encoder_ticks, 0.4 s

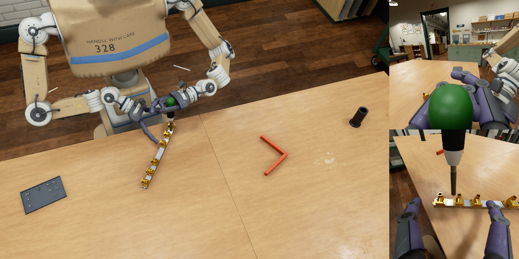R joints 40 23 -89 116 16 -50 130, 368 54 50, 59 66 -47, 74 -67 0, 126, tips 0 -75 146, 0 74 147. L joints 29 30 -31 105 -44 17 133, 402 16 201, 17 -98 4, -99 -17 0, 0, tips 0 1 140, 0 19 71. Torso joints 426. Base. Camera 1150 -151 1131, -54 24 -81, 40 92 1
2500,2308,1035,3370,2230,1477,3529,126,0,-75,146,0,74,147,2378,2386,1695,3240,1552,2236,3562,0,0,1,140,0,19,71,426,0,0,2048

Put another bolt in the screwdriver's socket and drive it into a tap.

2500,2308,1035,3370,2230,1477,3529,126,0,-75,146,0,74,147,2376,2383,1687,3224,1553,2240,3546,0,0,-4,138,-1,-11,20,426,0,0,2048
